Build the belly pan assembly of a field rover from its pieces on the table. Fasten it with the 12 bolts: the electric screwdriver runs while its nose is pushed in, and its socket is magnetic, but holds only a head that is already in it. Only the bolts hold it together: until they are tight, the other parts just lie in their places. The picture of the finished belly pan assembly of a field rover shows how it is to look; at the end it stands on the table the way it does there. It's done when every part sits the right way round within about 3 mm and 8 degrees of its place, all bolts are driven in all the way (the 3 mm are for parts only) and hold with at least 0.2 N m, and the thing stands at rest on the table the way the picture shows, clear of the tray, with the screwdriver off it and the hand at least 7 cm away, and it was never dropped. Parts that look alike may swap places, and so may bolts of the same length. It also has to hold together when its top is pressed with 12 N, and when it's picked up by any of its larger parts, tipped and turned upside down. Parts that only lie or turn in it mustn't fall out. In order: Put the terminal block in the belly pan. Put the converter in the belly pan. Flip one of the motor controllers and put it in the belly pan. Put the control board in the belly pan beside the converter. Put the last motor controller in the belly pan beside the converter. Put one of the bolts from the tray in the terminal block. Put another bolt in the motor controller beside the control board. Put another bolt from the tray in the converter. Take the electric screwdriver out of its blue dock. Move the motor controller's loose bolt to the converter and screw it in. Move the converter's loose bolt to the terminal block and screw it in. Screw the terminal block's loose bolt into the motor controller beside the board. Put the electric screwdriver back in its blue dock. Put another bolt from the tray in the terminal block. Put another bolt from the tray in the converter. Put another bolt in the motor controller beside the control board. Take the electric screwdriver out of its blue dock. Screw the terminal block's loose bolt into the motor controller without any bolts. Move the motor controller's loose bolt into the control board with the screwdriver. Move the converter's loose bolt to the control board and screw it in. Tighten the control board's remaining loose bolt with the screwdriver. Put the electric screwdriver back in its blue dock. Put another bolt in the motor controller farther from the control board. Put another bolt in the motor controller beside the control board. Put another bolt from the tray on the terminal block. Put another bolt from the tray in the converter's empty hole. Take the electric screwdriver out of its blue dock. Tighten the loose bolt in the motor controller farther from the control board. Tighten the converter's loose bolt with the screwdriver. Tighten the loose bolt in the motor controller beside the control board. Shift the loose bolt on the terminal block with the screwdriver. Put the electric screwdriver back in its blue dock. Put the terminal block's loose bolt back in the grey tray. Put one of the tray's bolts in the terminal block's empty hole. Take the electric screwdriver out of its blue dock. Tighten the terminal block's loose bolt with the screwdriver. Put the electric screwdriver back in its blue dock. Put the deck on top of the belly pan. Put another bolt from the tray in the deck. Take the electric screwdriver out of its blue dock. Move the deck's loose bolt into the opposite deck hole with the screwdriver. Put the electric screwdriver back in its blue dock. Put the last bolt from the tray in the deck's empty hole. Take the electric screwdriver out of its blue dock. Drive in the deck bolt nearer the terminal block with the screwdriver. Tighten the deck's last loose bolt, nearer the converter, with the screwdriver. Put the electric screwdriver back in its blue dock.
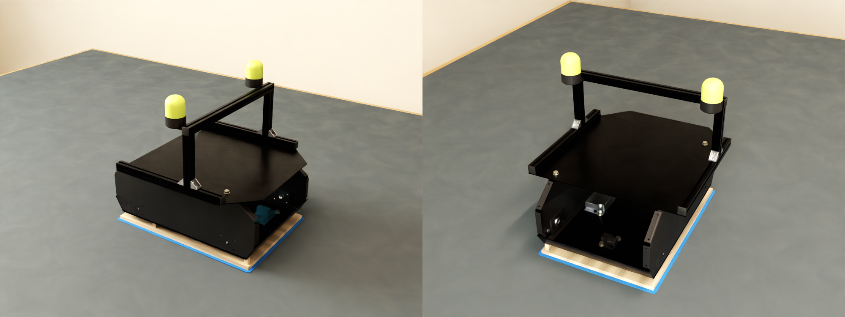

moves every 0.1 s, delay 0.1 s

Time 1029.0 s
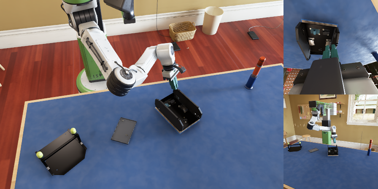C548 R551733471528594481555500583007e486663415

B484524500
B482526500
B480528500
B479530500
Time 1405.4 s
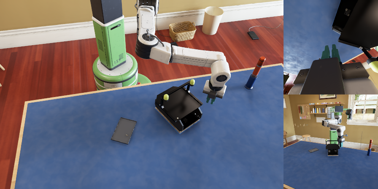C548 R592728441505599511408500540012e509657462

Re499509500
hold
Re499510501
hold
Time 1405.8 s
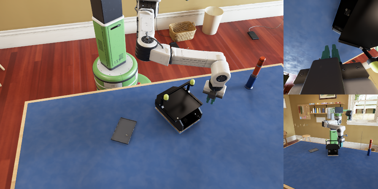C548 R592728441505599511409500540012e509659462

Re499510501
R500499500
Re500508502
R500499500
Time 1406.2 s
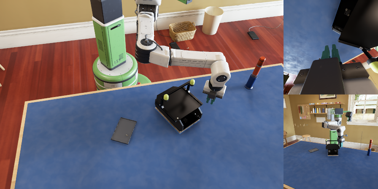C548 R592728441505599511409500540012e508663462

hold
hold
hold
hold
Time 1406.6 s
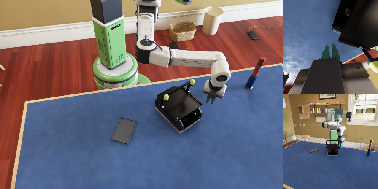C548 R592728441505599512409500540012e508664462

hold
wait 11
R505498504500497500538
R516493512499491499500
R528488521498484499500
